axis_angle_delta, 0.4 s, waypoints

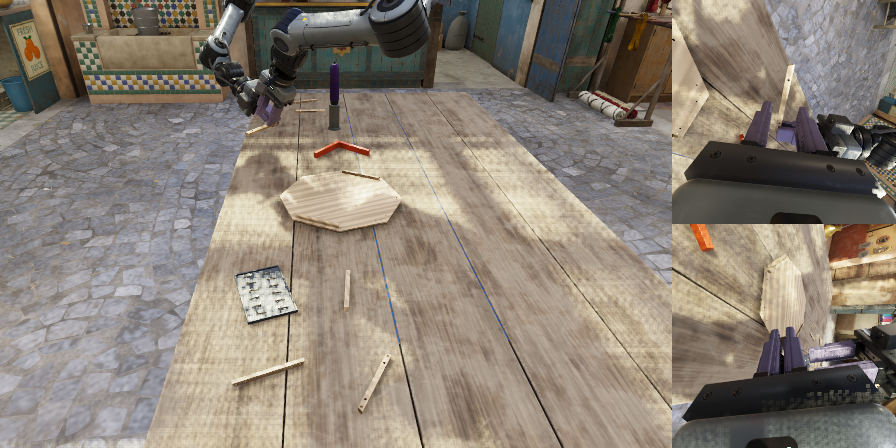R 224 -139 154, 0 87 -50, 0 50 87, 9. L 282 -108 189, 0 -50 -87, 0 -87 50, 36. Base. Camera 1108 771 595, -67 -51 -54, -61 79 1

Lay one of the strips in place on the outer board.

right position: 0.0 0.0 0.0; gripper: 0.0
left position: 0.0 -1.6 -3.3; rotation: -0.52 -0.43 -0.74 0.7
base: 0.0 0.0 0.0
